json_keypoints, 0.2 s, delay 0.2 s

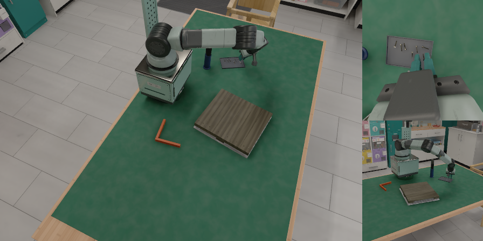R 328 394 50, -34 33 -88, 69 72 0, 13. Camera 463 -848 1108, -23 51 -83, 91 41 0
{"arm": {"points": [368.9, 354.8, 156.2, 316.8, 382.2, 50.3, 339.8, 406.1, 50.4]}}

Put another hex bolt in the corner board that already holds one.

{"arm": {"points": [375.2, 349.5, 148.5, 317.4, 381.9, 47.1, 340.3, 405.7, 47.0]}}
